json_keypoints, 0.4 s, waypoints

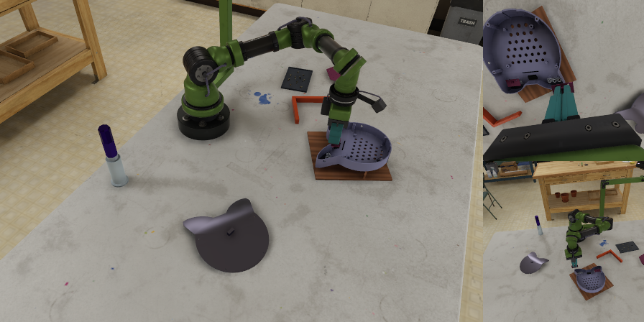R 427 -30 134, 3 0 -100, 18 -98 0, 5. Camera 542 -841 811, -31 64 -70, 90 44 1
{"arm": {"points": [423.6, -30.9, 253.7, 424.6, -18.2, 133.7, 429.1, -42.7, 133.7]}}

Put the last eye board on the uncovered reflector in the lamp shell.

{"arm": {"points": [412.7, 1.2, 215.7, 411.8, 12.7, 95.9, 413.5, -7.3, 95.6]}}
